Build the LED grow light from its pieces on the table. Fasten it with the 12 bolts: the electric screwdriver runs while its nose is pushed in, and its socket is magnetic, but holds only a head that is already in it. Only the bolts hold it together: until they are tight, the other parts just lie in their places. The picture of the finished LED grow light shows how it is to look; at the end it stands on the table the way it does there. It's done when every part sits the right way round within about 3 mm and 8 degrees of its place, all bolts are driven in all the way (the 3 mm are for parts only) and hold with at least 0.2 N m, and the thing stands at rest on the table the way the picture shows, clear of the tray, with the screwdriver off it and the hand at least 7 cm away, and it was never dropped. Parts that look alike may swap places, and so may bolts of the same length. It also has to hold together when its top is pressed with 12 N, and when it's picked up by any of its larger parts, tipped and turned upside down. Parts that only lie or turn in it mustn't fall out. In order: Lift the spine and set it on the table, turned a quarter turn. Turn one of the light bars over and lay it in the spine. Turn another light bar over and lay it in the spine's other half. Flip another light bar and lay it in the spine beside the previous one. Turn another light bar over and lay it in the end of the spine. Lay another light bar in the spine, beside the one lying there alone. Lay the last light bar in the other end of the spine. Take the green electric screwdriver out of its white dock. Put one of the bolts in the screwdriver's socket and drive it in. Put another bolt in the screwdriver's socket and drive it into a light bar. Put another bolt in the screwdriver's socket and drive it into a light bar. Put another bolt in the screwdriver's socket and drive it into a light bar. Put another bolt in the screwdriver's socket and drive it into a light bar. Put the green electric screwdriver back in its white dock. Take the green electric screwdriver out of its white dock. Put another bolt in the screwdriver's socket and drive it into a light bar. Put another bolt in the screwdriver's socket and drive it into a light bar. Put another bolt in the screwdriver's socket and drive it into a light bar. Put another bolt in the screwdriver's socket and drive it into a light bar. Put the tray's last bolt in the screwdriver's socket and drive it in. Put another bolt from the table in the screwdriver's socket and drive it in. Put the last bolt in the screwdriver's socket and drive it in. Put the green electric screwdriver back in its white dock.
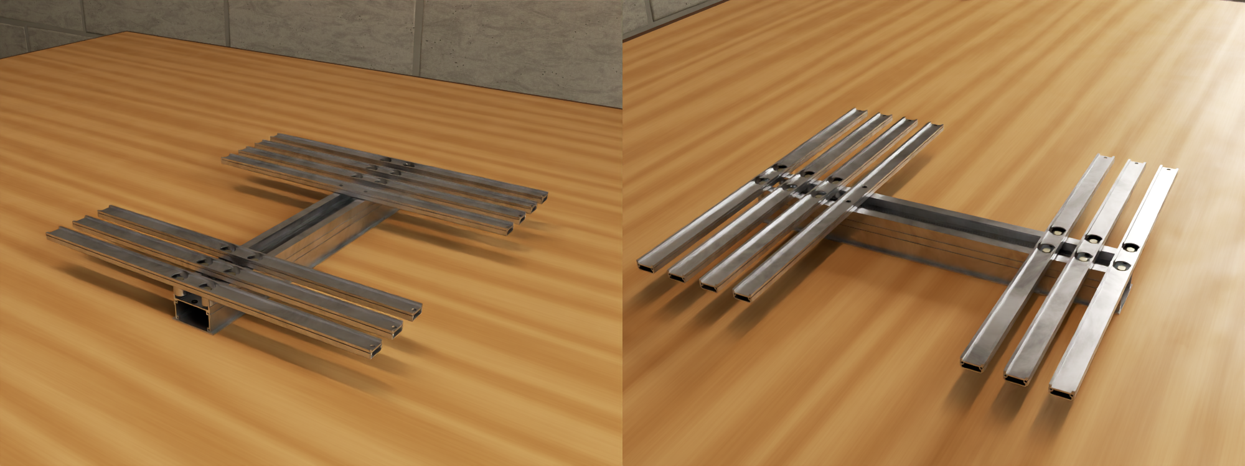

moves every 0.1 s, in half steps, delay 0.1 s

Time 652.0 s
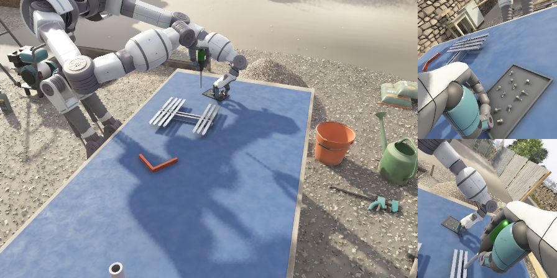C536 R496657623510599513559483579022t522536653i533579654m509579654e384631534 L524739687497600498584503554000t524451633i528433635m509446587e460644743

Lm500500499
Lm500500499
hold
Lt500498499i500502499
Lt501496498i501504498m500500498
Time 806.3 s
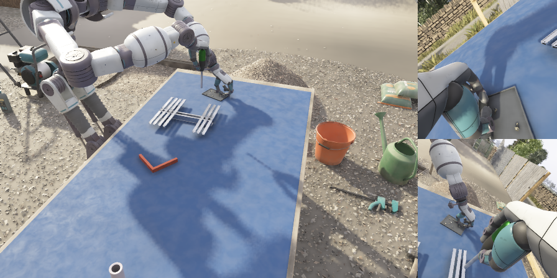C536 R496658623512599512559483579017t524540653i533575654m508579655e384623531 L530739697503600499409503541001t524457633i527426635m508445593e447629792

L500502500
L500502500
L500504500
L500504500
L500506500
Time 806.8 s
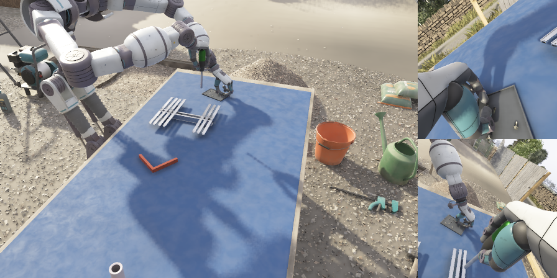C536 R496658623512599512559483579017t524540653i533575654m508579655e384623531 L530739697503600499409503541001t524457633i527426635m508445593e447630792

L500500500
Lt500501500
Li499500501
hold
hold
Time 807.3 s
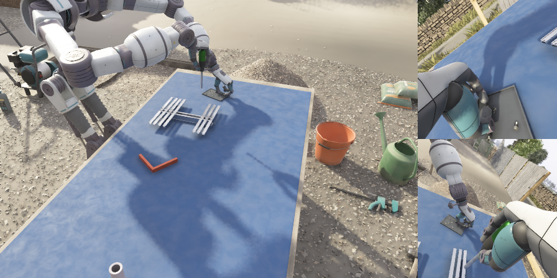C536 R496658623512599512559483579017t524540653i533575654m508579655e384623531 L530739697503600499409503541001t524458633i527426636m508445593e447630792

Ri499494498
hold
hold
Rt499525491 Li500500499
hold
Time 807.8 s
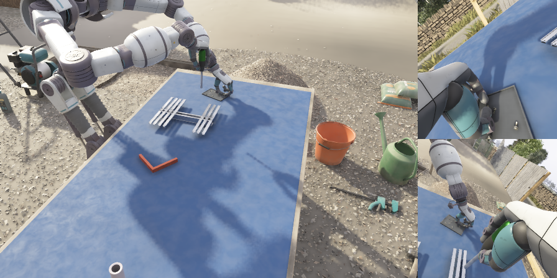C536 R496658623512599512559483579017t524540653i534575654m508579655e384623531 L530739697503600499409503541001t524458633i527426635m508445593e447630792

L500502500
Lt500498500i500501500
Lt500495500i500504500
L500502500
Lt500496500i500504500
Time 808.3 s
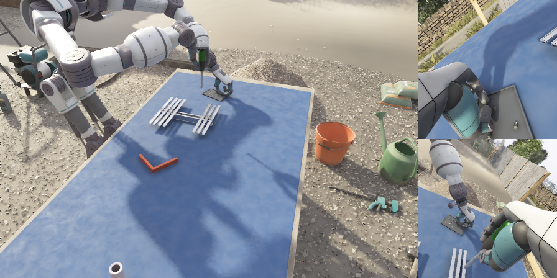C536 R496658623512599512559483579017t524540653i534575654m508579655e384623531 L530739697503600499409503541000t524454633i527429635m508445593e447630791

Lt500496500i500504500
Li500504500
Lt500501500i500501500
Lt500499499i500502499m500500498
Lm500500496
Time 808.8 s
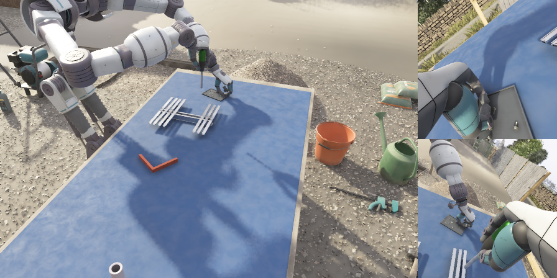C536 R496658623512599512559483579017t524540653i534575654m508579655e384623531 L530739697503600499409503541000t524451633i528433635m508445592e447630791

hold
Lm500500496
hold
Lm500500498
Lm500500499
Lm500500499
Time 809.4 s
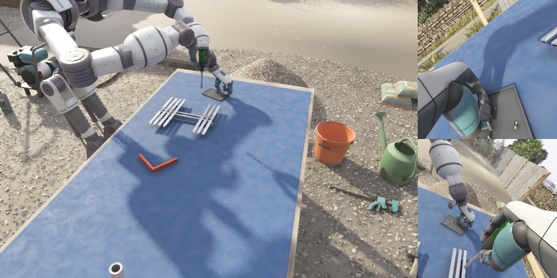C536 R496658623512599512559483579017t524540653i534575654m508579655e384623531 L530739697503600499409503541000t524450633i528434635m508445586e447630791

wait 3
Rt498525491
Lt500498499i500502499
Lt501496498i501504498m500500497
Lt501496498m500500496
Lt501496498m500500496
